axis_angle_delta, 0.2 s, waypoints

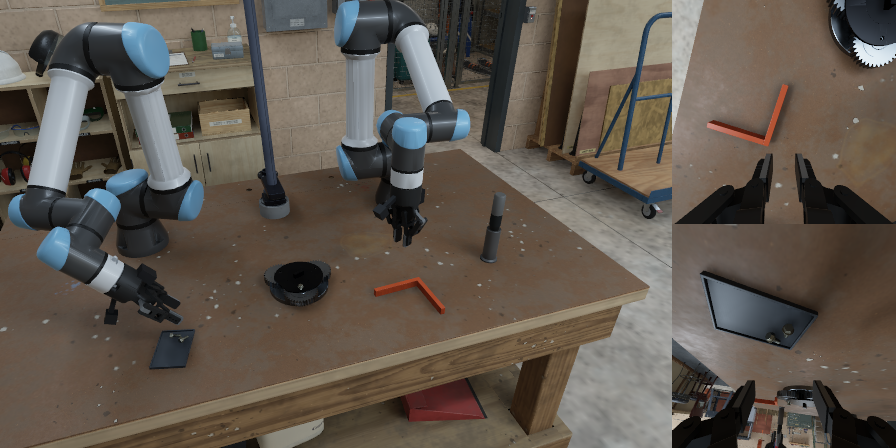R 502 -334 83, 4 67 -75, -99 -7 -11, 61. L 483 240 152, 0 0 -100, -93 -37 0, 24. Camera 1419 -227 825, -81 25 -52, 30 95 -1

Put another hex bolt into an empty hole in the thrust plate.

right position: 0.4 -2.1 -1.1; rotation: 0.29 0.82 -0.50 9.0
